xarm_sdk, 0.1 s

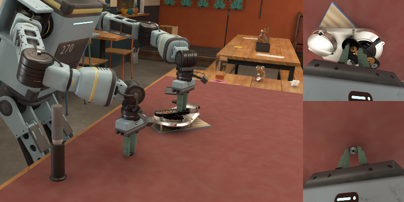R 522 -340 14, 0 0 -100, -25 -97 0, 25. L 617 10 84, 0 -1 -100, -29 -96 1, 27. Base. Camera 907 -1389 532, -28 92 -29, 95 31 6
right.set_servo_cartesian([522.2, -340.2, 14.2, -179.8, 0.2, -14.7])
right.set_gripper_position(196)
left.set_servo_cartesian([616.9, 9.9, 83.9, 179.6, -0.1, -16.6])
left.set_gripper_position(207)
base.move(0.0, 0.0, 0.0)

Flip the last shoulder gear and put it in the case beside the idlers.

right.set_servo_cartesian([522.5, -339.9, 22.7, -179.8, 0.2, -14.7])
right.set_gripper_position(121)
left.set_servo_cartesian([616.9, 9.9, 83.8, 179.6, -0.1, -16.6])
